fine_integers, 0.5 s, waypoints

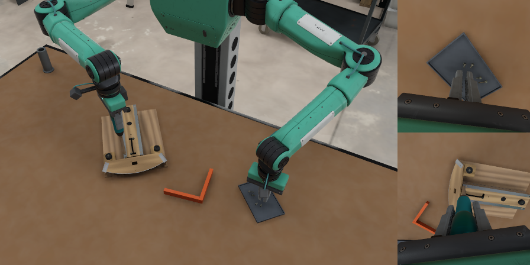R 628 22 223, -1 0 -100, -50 -87 1, 34. L 550 496 41, 1 0 -100, 0 -100 0, 7. Base. Camera 1224 630 1034, -60 -33 -73, -47 88 0
62798,2245,22292,30311,-8102,-147,3399,54964,49568,4136,-31411,-73,-92,666,0,0,0

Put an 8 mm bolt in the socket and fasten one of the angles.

62664,2325,21744,30409,-8129,-56,117,54959,49557,4126,-31406,-72,-86,833,0,-34,-1
